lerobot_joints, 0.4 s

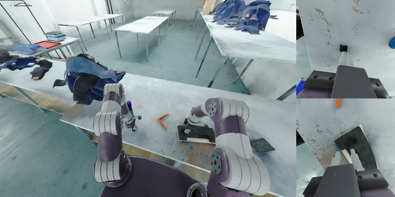R joints -5 31 30 90 2 29 -80, 461 -149 121, 1 1 -100, 99 -11 0, 33. L joints 23 45 27 100 53 19 25, 392 267 28, 4 -26 -97, 99 17 0, 1. Torso joints 717. Base. Camera 21 26 835, 67 21 -71, 31 -95 0
{"right_j1.pos": -5.2, "right_j2.pos": 30.7, "right_j3.pos": 29.9, "right_j4.pos": 90.1, "right_j5.pos": 1.7, "right_j6.pos": 28.7, "right_j7.pos": -80.0, "right_grip.pos": 35, "left_j1.pos": 22.9, "left_j2.pos": 45.2, "left_j3.pos": 26.8, "left_j4.pos": 99.8, "left_j5.pos": 53.0, "left_j6.pos": 18.6, "left_j7.pos": 25.2, "left_grip.pos": 1, "t1.pos": 717.3, "forward.pos": 0.0, "left.pos": 0.0, "turn_left.pos": 0.0}

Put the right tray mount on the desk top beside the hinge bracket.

{"right_j1.pos": -0.4, "right_j2.pos": 23.9, "right_j3.pos": 33.5, "right_j4.pos": 96.0, "right_j5.pos": 25.3, "right_j6.pos": 27.2, "right_j7.pos": -83.5, "right_grip.pos": 24, "left_j1.pos": 18.2, "left_j2.pos": 39.8, "left_j3.pos": 25.8, "left_j4.pos": 105.3, "left_j5.pos": 58.3, "left_j6.pos": 23.1, "left_j7.pos": 33.3, "left_grip.pos": 0, "t1.pos": 717.3, "forward.pos": 0.0, "left.pos": 0.2, "turn_left.pos": 0.0}
